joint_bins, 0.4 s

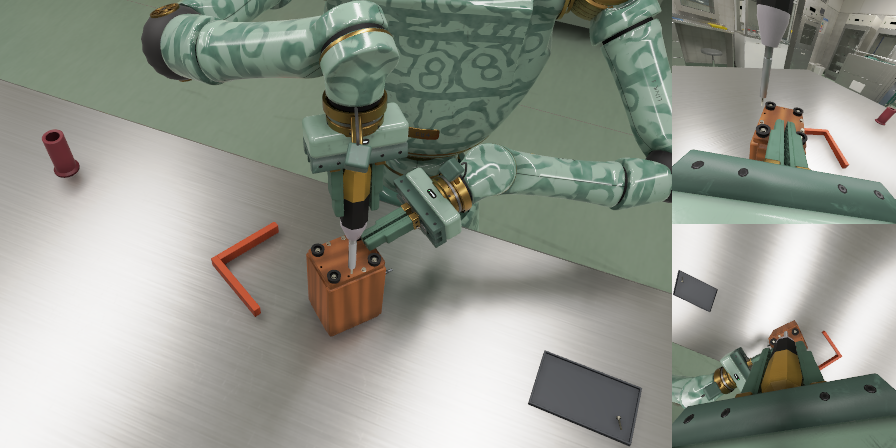R joints 107 22 -71 89 140 -135 95, 534 -83 319, 12 5 -99, 38 -92 0, 33. L joints 57 32 -78 122 9 -41 -115, 468 -64 164, 57 -79 -23, -81 -58 -1, 3. Torso joints 261. Base. Camera 1066 -32 933, -62 -9 -78, -14 99 0

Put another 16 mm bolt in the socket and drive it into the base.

127 128 129 126 127 128 125 0 126 124 125 118 125 134 126 15 128 128 128 128
